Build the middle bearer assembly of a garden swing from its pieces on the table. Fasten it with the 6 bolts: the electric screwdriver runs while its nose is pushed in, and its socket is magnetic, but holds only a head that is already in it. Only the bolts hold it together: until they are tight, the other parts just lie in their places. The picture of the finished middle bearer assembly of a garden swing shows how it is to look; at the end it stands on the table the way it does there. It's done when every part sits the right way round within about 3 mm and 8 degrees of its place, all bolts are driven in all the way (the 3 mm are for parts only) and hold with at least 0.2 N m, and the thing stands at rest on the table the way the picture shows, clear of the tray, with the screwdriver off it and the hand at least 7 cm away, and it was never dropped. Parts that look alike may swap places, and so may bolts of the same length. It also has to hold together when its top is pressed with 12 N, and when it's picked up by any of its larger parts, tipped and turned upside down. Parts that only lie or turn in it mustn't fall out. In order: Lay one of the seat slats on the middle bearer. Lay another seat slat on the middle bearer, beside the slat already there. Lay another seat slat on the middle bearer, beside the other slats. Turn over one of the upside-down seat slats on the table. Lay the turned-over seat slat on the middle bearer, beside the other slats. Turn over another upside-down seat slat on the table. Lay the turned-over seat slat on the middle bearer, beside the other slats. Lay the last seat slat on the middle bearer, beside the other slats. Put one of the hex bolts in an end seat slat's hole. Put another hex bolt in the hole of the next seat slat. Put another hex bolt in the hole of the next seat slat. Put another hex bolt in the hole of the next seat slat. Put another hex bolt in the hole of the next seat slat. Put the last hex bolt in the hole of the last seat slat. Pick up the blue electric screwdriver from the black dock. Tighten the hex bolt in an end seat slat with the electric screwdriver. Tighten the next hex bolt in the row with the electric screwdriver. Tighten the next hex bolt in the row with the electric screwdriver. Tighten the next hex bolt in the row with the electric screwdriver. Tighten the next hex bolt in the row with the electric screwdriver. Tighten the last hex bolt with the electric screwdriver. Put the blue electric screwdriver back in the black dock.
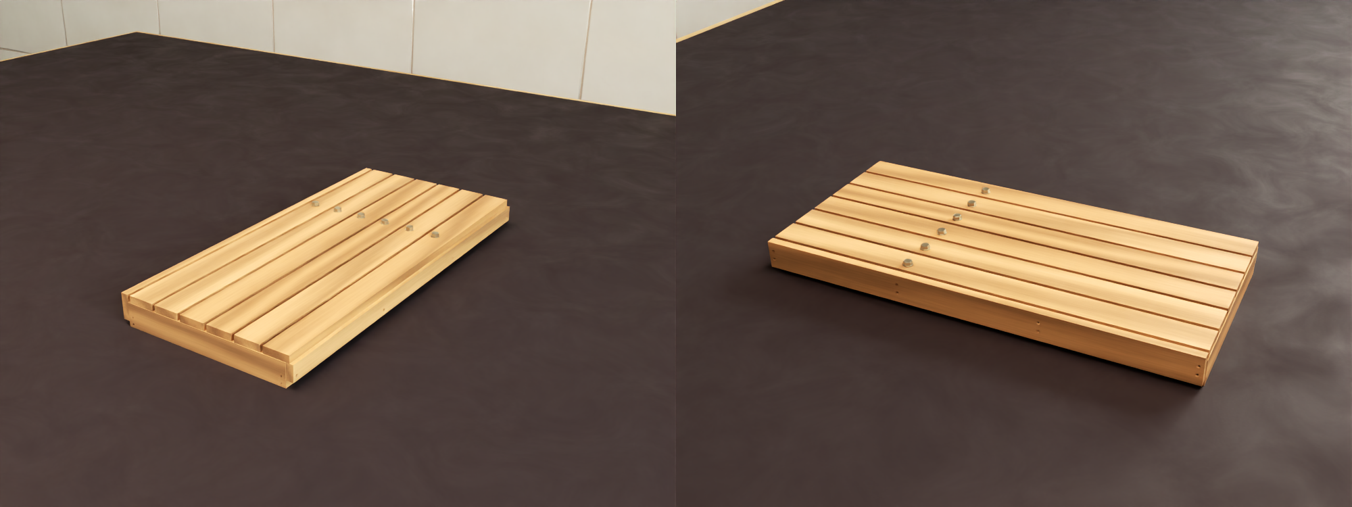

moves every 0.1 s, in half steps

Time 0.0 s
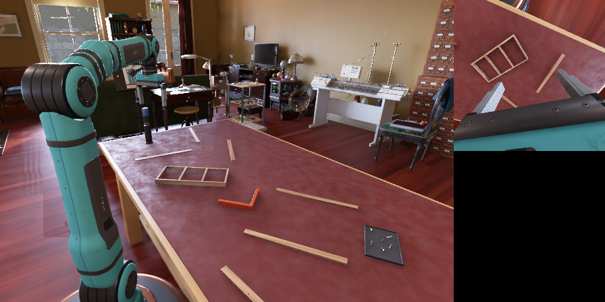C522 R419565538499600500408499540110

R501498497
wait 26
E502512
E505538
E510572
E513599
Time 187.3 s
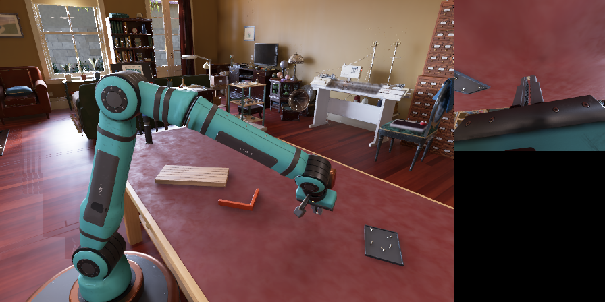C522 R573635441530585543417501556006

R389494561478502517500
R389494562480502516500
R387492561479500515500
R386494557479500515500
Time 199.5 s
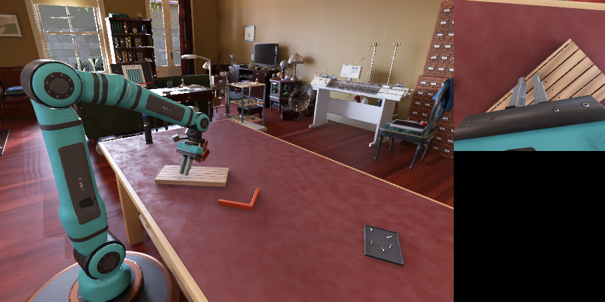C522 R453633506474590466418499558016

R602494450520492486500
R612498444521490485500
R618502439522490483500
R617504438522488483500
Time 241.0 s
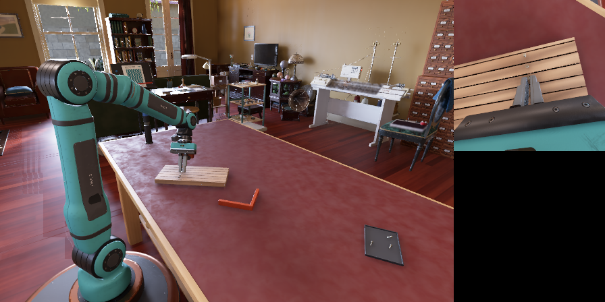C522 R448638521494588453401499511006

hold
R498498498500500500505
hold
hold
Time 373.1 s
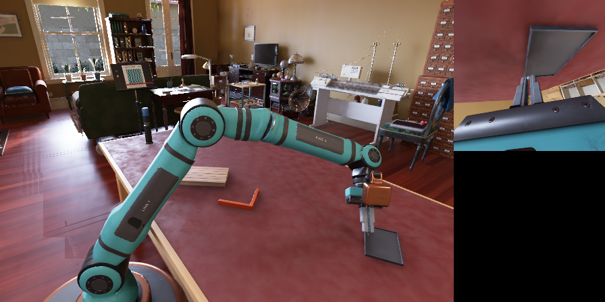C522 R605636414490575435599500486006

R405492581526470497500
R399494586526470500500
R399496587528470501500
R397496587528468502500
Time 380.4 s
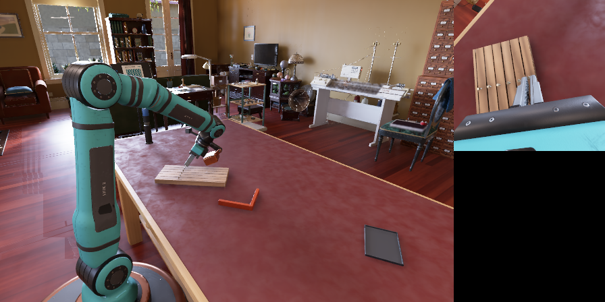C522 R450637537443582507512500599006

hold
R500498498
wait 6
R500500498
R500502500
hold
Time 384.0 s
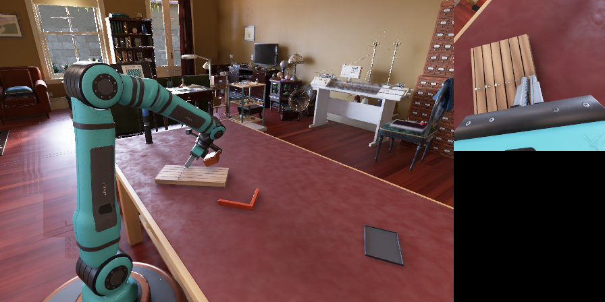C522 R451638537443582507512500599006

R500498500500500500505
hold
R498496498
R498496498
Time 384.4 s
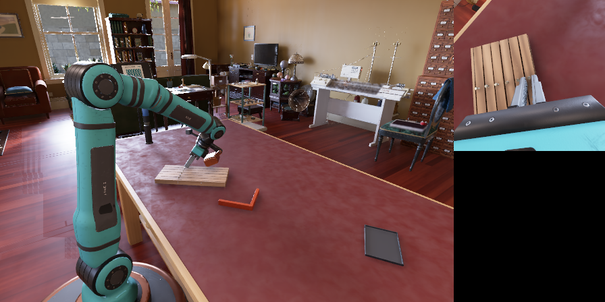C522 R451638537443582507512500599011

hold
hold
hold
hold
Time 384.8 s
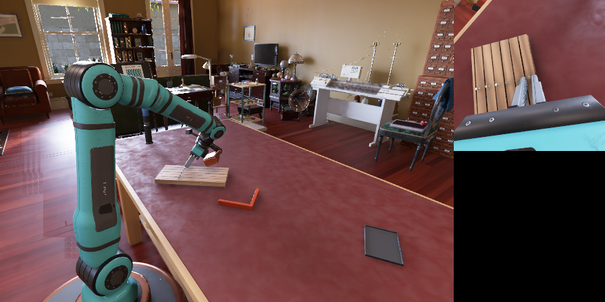C522 R451638537443582507512500599011

hold
hold
hold
hold
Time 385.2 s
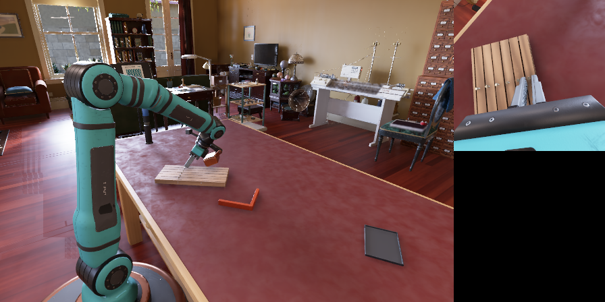C522 R451638537443582507512500599011

hold
hold
hold
hold
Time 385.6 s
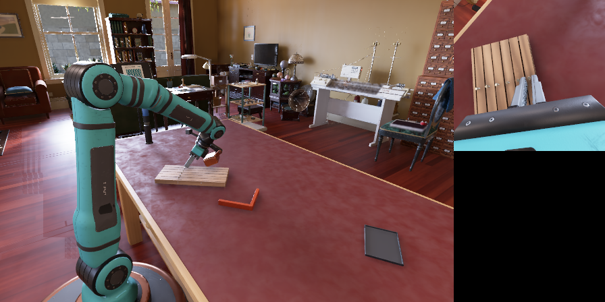C522 R451638537443582507512500599011

hold
hold
hold
hold
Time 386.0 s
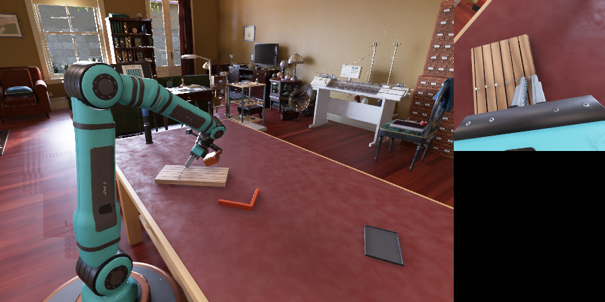C522 R451638537443582507512500599011

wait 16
R498494498
R500492498500500500506
R498484500
R498478502500498500508
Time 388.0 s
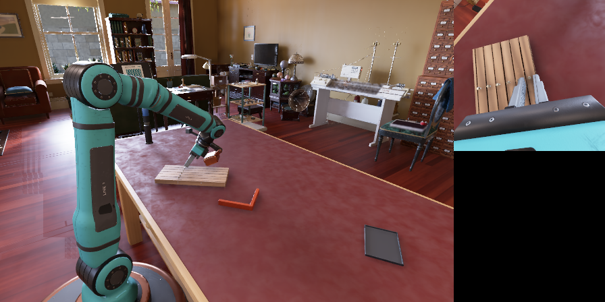C522 R451636537443582507512500599025

R493468507502496498500
R487464514502496496525
R478460524499494494500
R471460535499490492518
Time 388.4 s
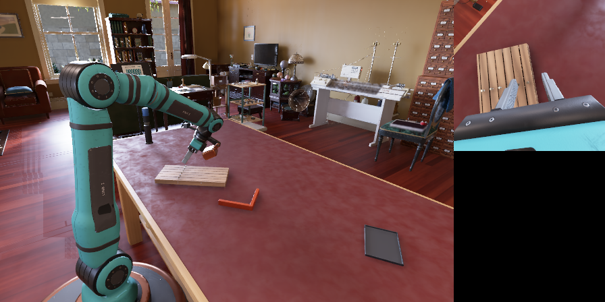C522 R448631540445583505509499600061

R464460547499486490500
R458460557499484488500
R449458569501482486500
R444456577502480484500
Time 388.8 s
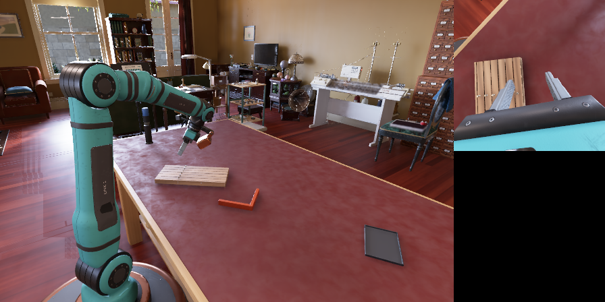C522 R441624550451587500498500600065

R438450586502478484500
R437448590502478486500
R436444592503478488500
R435446588503476488500
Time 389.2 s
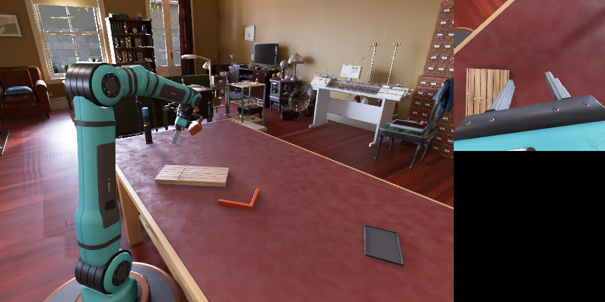C522 R432616564459591495486499599065

R433444588502476488500
R432442586504476489500
R434440588504476489500
R437436587505476487500
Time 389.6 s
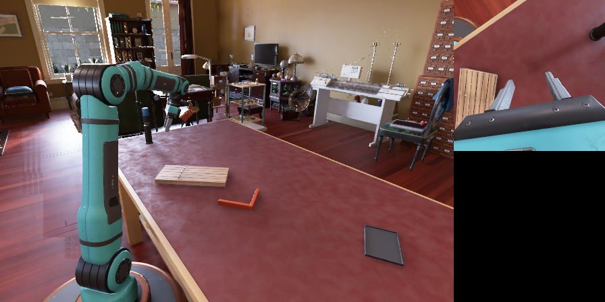C522 R419605582468594490470499595065

R439436588506474487500
R438438589506474487500
R437440587507472488500
R435440585507472488500
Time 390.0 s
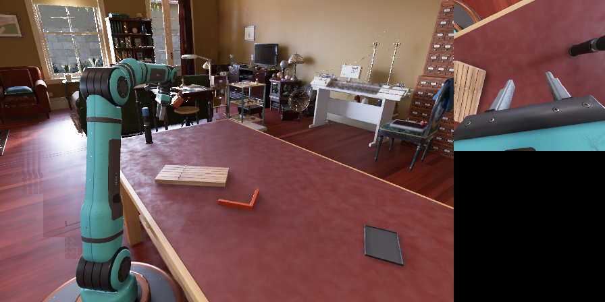C522 R408595598478597489455500589065

R432440585508472488500
R430440587509472487500
R430446591511470486500
R429452594512470486500
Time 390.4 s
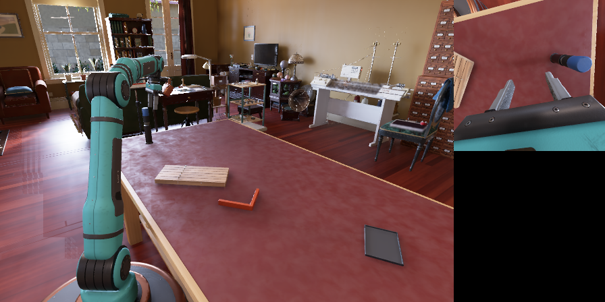C522 R396585613488599491439500580065

R431466596512472487500
R432478594513474487500
R441490584512478489500
R450496571511480491500
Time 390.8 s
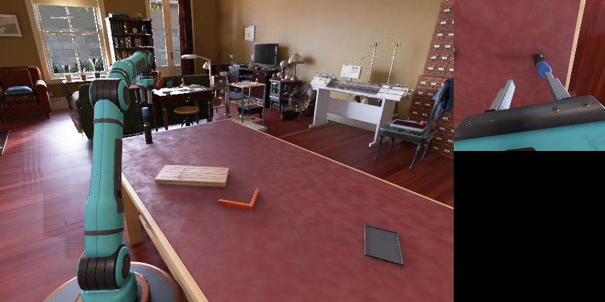C522 R384582630497600497428500569065

R464500552509486494500
R478500535507490496500
R489498518
R495498507
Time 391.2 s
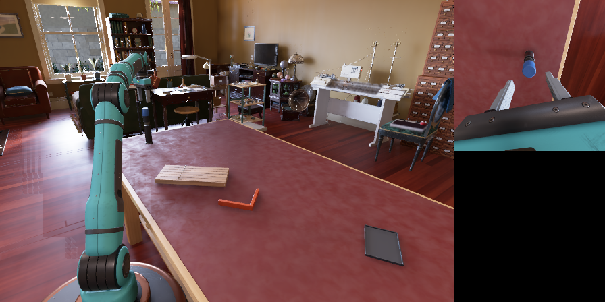C522 R380582636500600500424499565065

hold
hold
hold
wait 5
R502504496
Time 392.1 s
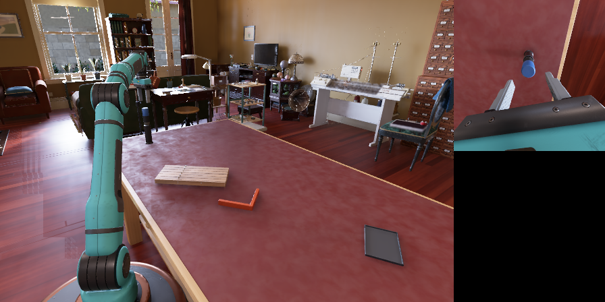C522 R380582636499600501424499565065

R500512494
R499528493
R499542493500500500494
R498560494
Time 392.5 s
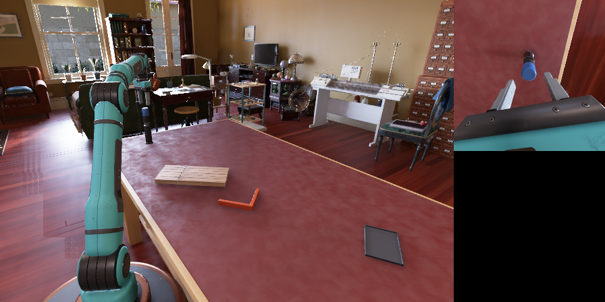C522 R380587636499600500424499565059

R500572497500502500494
R500578497
R503578497
R502564496
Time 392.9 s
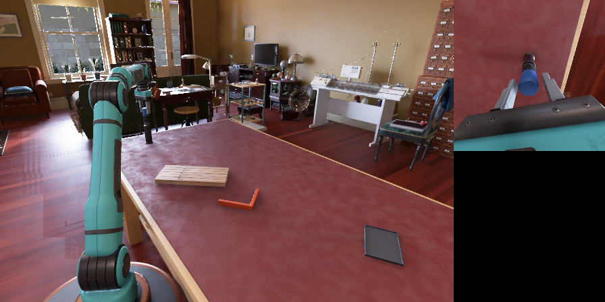C522 R379600636499600500425500566053

R502548496
R500528497
R500516497
hold
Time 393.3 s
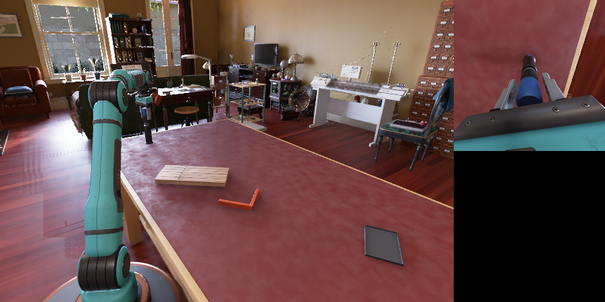C522 R379607635499600500425499566053

hold
hold
R500496497500500500460
R502498499500500500460
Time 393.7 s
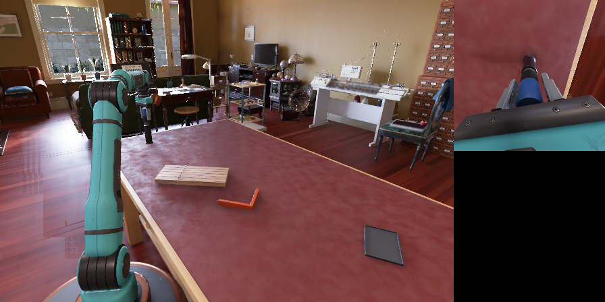C522 R379608635499600500425499566049

R502498499500500500460
R502498499501500502490
R502498499501500502490
R502498499501500502490
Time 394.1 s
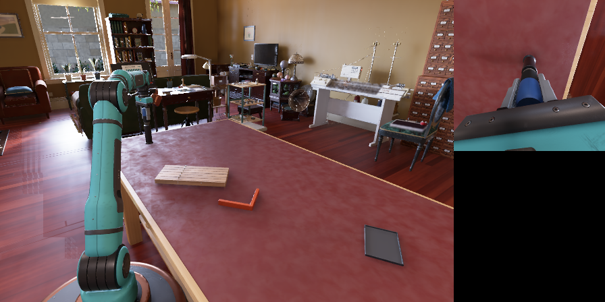C522 R379608635499600500425499566036

hold
R502498499502500499500
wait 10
R502496499
R502492499
R502484499
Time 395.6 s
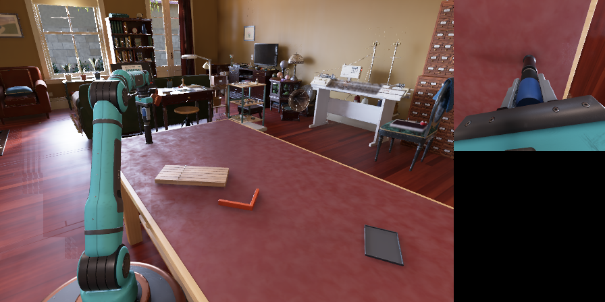C522 R379608635499600500425500566036

R502466499
R500444497
R500420494
R500402494
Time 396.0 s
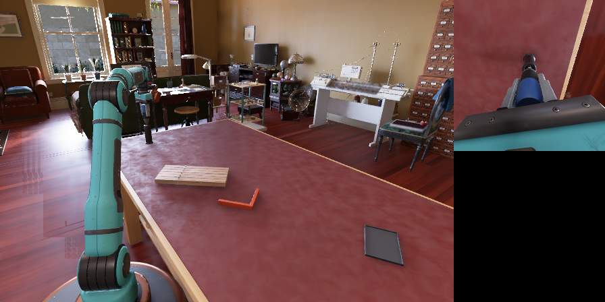C522 R380602635500600500425499566036

R505390493
R509388486
R520402474500498500500
R530420458
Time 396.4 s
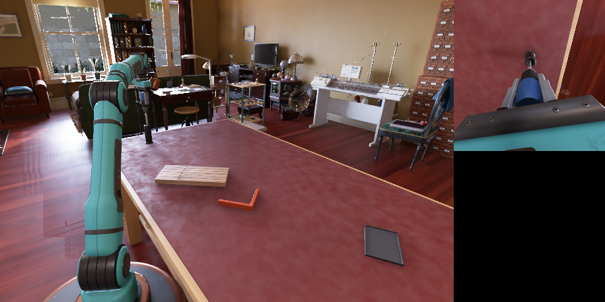C522 R381583634500600501424499566035

R544450438
R560472417
R567496406499498498490
R574506399500498500490
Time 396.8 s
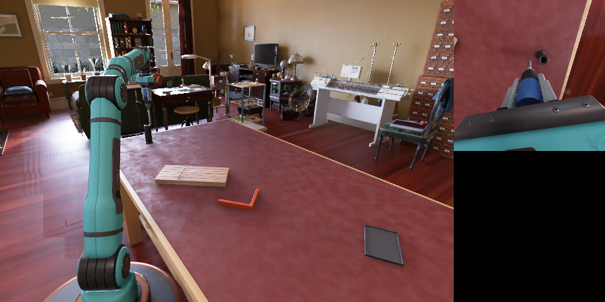C522 R390577622500600501424499565036

R577510393500498500490
R577512390500498500500
R578510387
R579510389500498500500
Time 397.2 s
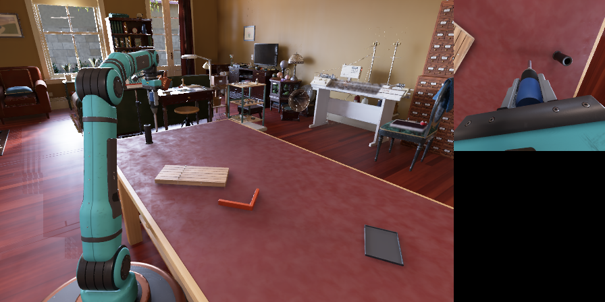C522 R403580603499600501423499564036

R578512391500498500500
R580516390
R580516390499498498500
R579516389
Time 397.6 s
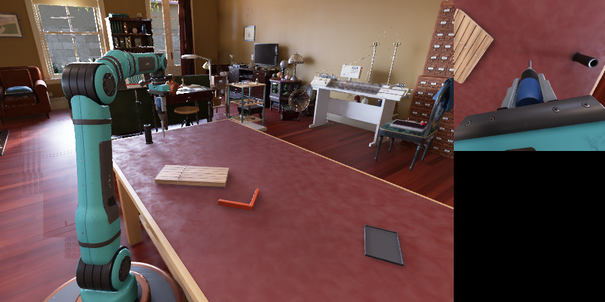C522 R417583585499600501422499563036

R579514392499498498500
R578514393500498500500
R581512394
R582514394500498500500
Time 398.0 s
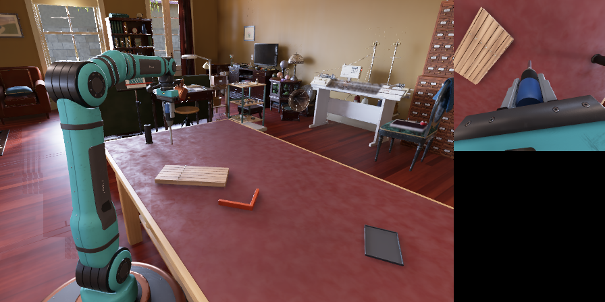C522 R429586568499600501422499562036

R582514394
R576516399499496498500
R569520410
R556526426
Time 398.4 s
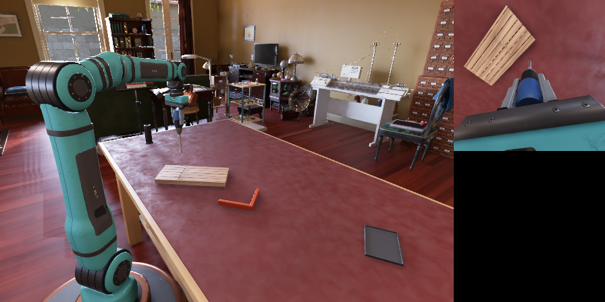C522 R444590549499600501421499561036

R541534446
R526534462
R514532479
R506526491
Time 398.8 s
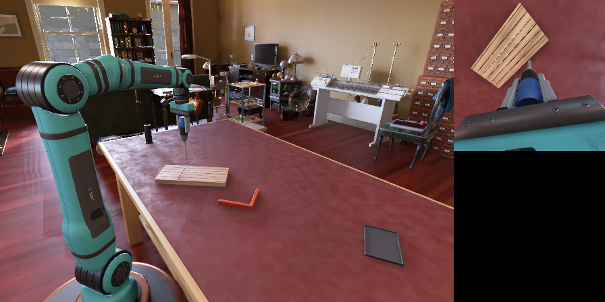C522 R450596541499600500421499561036

R500516497
R499508498
R499502498
hold
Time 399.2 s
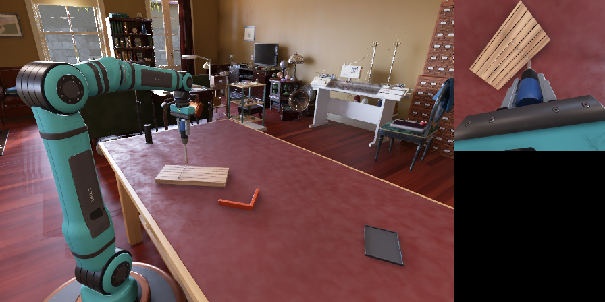C522 R450600541500600500421500561036

hold
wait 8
R498496494
R497498490
R496498485
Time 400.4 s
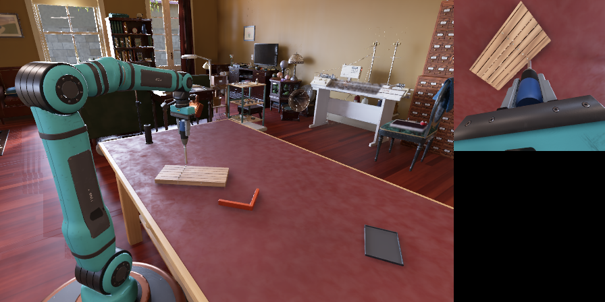C522 R450600540500600500421499561036

R498498484
R498496484
R496496485
R496498488
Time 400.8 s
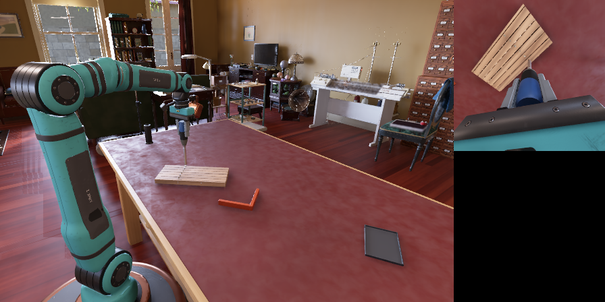C522 R450600538500600500421499561036

R497502492
R499504496
R500506497
hold
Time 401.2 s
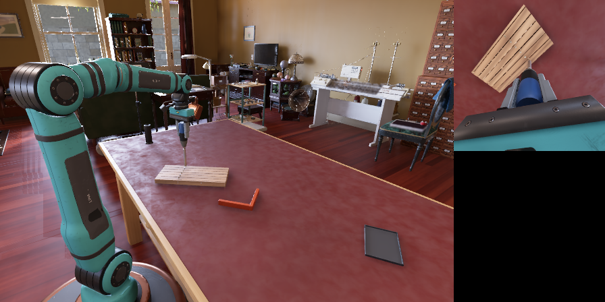C522 R449601537499600500421499561036

R498502497
R498504497
hold
R499506498
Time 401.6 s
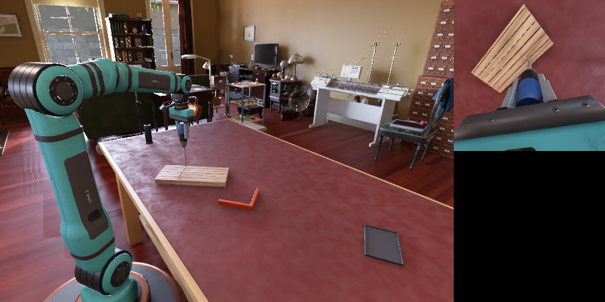C522 R449602537500600501421499561036

hold
R499504498
R499504498
hold
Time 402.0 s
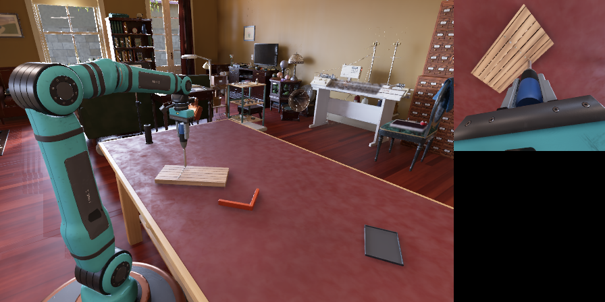C522 R449602537500600500421499561036

R500504500
hold
R500506500
hold
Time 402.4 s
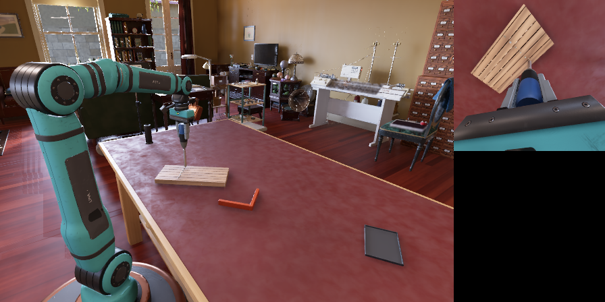C522 R449603537499600500421500561036

R499506498
hold
hold
R499504498
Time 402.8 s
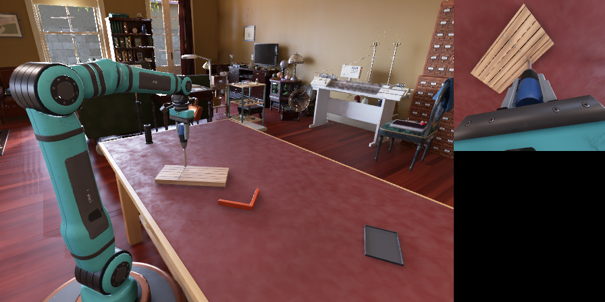C522 R449603537500600500421500561036

R499506498
hold
hold
hold
